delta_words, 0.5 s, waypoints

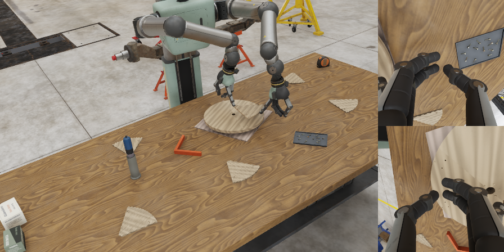R 69 923 1737, -26 94 23, 72 35 -60, 5, tips 0 -13 145, 23 10 147, 0 10 146, -23 98 133. L 342 940 1514, 14 98 -11, 77 -18 -62, 6, tips 0 13 145, 23 -11 147, 0 -11 147, -23 -101 131. Base. Camera 1801, -6 53 84, 99 11 0

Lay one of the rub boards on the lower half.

R right 8 down 24 near 9 tipaway 2 ccw 1 open 1t500500500i500501500m500501500r500516480 L down 36 near 2 tipaway 2 tipleft 1 open 1t500500500i500500500m500500500r500485481 B500500500
